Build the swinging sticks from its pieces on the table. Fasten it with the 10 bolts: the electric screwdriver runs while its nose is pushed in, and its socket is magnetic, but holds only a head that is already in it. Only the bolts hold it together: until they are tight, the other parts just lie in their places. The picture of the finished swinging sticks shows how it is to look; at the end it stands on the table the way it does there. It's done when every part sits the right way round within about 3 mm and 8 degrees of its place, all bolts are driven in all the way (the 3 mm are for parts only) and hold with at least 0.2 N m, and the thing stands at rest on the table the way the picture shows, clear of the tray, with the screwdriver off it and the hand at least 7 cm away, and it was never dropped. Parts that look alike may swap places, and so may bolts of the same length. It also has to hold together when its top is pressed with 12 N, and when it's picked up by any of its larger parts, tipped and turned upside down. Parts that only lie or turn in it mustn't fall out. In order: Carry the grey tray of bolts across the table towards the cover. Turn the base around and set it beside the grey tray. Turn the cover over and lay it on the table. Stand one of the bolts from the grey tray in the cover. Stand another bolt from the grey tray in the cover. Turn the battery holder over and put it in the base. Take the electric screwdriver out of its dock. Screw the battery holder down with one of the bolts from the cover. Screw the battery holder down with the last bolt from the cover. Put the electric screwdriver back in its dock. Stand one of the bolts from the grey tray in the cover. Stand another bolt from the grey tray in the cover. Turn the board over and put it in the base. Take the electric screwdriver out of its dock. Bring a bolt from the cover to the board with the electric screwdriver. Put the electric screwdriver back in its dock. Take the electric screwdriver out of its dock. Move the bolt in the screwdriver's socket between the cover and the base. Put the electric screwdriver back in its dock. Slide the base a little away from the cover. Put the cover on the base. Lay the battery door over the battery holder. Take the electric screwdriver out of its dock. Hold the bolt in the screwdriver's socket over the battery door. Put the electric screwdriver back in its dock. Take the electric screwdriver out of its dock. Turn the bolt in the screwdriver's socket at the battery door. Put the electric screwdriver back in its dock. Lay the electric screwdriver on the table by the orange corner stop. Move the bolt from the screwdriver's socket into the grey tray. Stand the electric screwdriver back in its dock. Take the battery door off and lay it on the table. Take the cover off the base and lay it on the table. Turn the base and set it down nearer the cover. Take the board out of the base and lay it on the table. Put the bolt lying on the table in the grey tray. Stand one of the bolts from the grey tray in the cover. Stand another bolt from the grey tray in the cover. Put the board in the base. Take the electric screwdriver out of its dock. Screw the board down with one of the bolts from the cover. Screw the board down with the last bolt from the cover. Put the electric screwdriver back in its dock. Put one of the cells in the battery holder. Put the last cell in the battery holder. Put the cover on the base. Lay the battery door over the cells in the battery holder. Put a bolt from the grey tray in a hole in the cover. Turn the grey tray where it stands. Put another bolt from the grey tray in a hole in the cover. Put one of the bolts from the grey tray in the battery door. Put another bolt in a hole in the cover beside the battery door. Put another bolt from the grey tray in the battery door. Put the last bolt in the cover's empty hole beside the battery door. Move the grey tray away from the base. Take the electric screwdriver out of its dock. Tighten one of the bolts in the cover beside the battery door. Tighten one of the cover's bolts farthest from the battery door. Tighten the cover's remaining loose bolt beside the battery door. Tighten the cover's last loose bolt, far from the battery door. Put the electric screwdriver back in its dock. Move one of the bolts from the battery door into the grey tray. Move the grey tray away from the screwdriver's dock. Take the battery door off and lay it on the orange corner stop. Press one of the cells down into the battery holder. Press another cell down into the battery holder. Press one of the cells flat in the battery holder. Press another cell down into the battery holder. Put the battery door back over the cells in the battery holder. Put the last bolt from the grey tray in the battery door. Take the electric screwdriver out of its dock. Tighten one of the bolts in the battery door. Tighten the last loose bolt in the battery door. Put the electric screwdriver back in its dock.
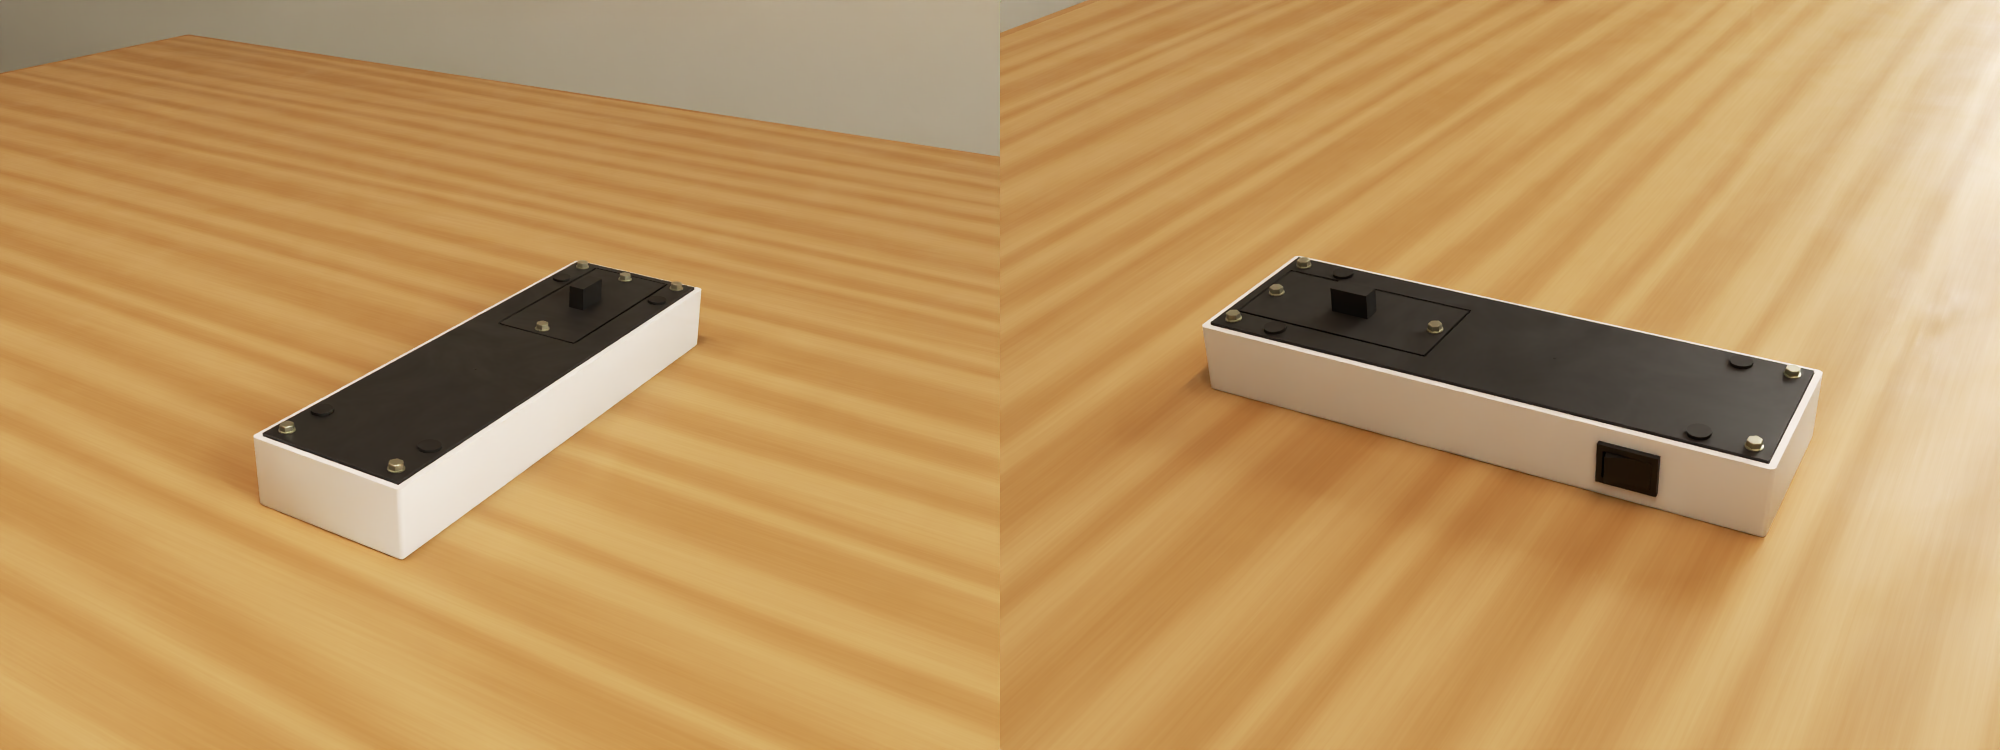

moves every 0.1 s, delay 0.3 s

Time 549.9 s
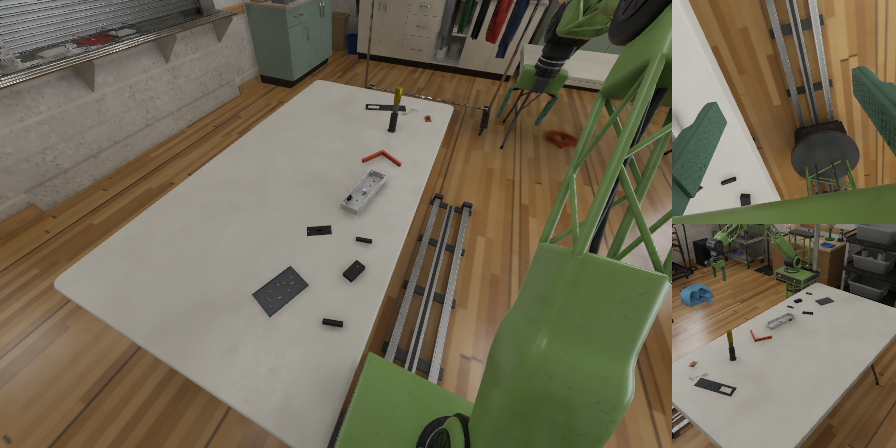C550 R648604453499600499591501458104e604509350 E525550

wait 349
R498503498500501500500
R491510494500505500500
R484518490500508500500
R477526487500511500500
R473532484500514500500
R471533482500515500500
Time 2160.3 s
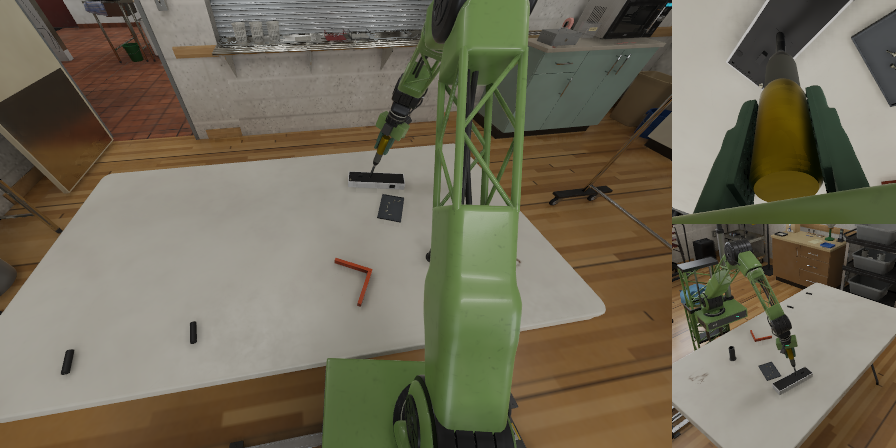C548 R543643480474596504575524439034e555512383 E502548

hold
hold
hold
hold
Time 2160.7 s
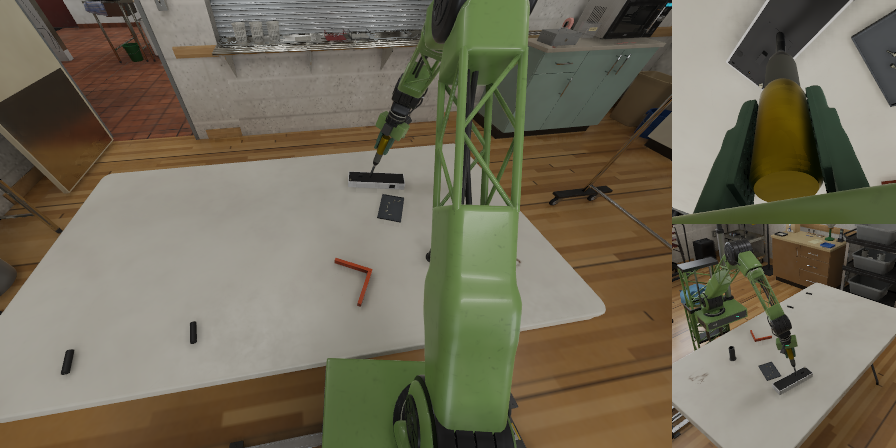C548 R543643479474596504575523439034e555512383 E502548

hold
R499499500
R498499500499500498500
R497498501498500497500
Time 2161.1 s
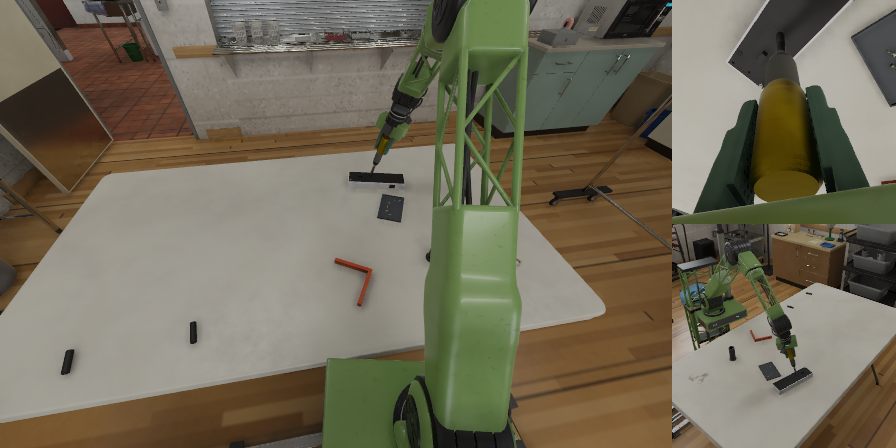C548 R543643479474596504575523439034e555512383 E502548

R496498502498500498500
R497498502498500498500
R496498503497500497500
R496498504497500497500
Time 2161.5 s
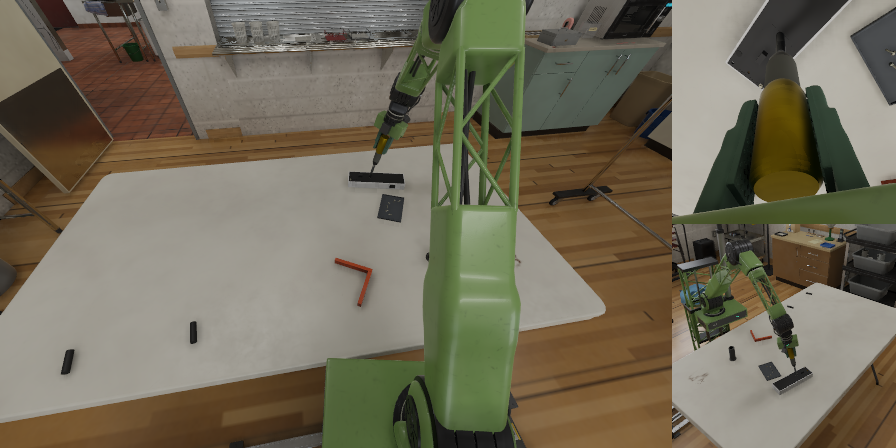C548 R542642480476597503576520438034e553512384 E502548

R496499504497500496500
R495499503497500497500
R494498503497500497500
R495498503497500497500
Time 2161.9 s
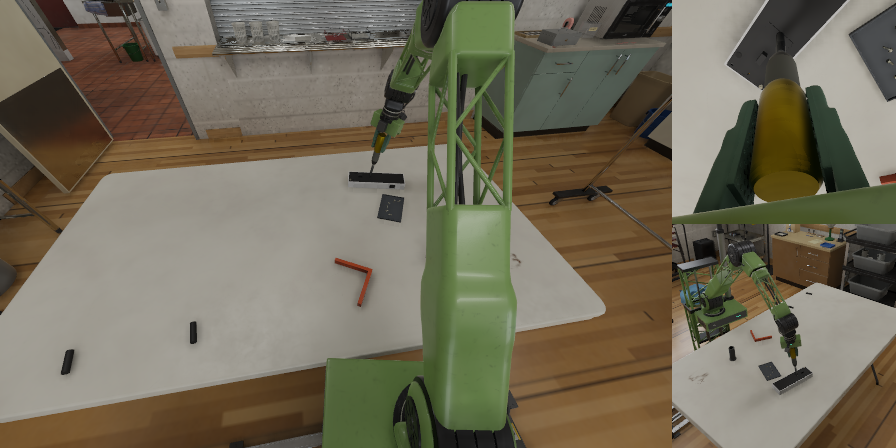C548 R540642481481598498577514437034e551513385 E502548

R495498503498500497500
R495498504497500497500
R495499503497500497500
R495500503498500497500
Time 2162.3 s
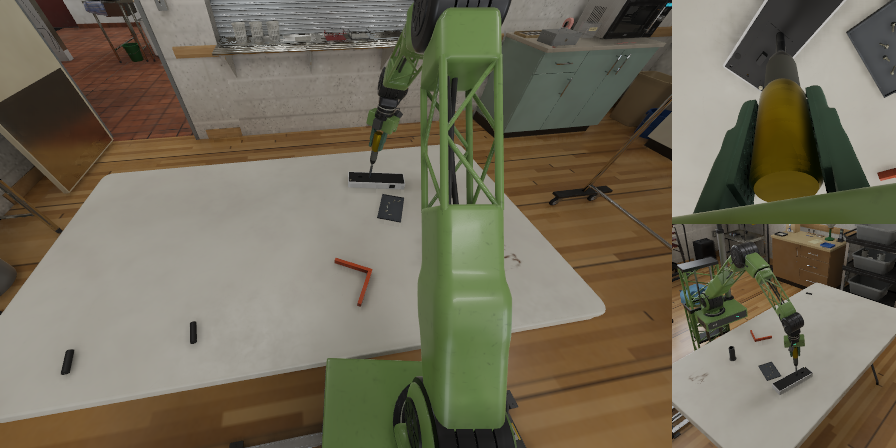C548 R538642483486599494577507437034e548516388 E502548

hold
hold
hold
hold
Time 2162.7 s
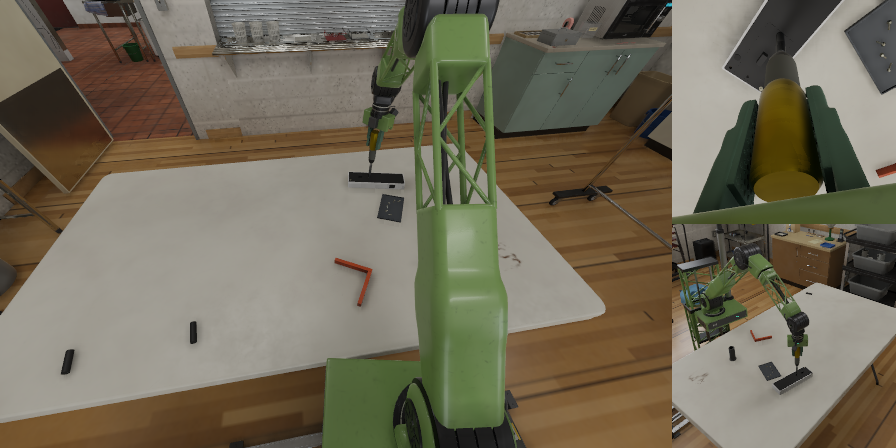C548 R536642484491599491577501437034e545518390 E502548

hold
hold
hold
hold
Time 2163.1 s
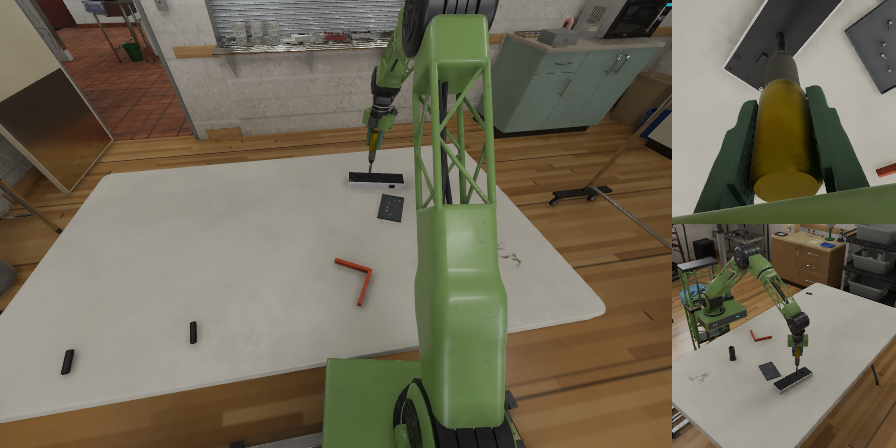C548 R536642484491599491577501437034e544518390 E502548

hold
hold
hold
hold
